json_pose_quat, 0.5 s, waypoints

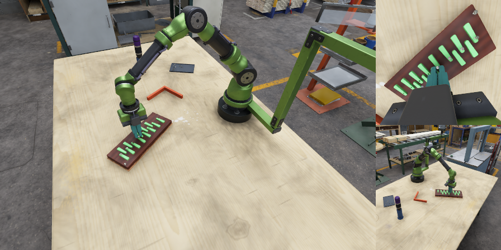R 475 -2 810, -1 8 -100, 100 8 0, 6. Camera 520 583 1430, -29 -63 -72, -91 41 1
{"arm": {"position": [0.475, -0.002, 0.810], "rotation": [0.030, -0.676, -0.736, -0.027], "gripper": 0.006}}

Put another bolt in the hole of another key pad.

{"arm": {"position": [0.476, -0.006, 0.807], "rotation": [0.102, -0.670, -0.730, -0.092], "gripper": 0.000}}
